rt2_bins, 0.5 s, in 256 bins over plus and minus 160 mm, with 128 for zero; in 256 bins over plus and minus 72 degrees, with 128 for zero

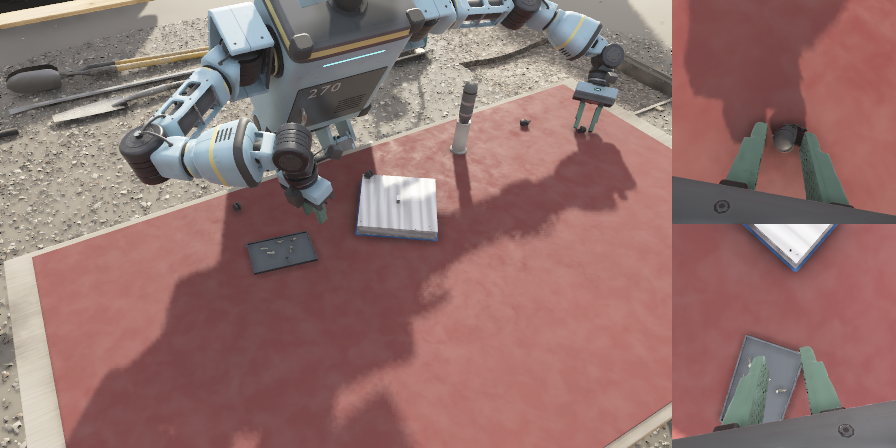R 437 -246 121, -8 24 -97, 94 34 1, 30. L 378 686 18, 38 -52 -77, -79 -62 3, 32. Base. Camera 1199 -614 909, -63 35 -70, 48 88 1

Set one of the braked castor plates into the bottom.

0 128 128 128 128 128 128 186 128 128 127 128 128 128 199 128 128 128
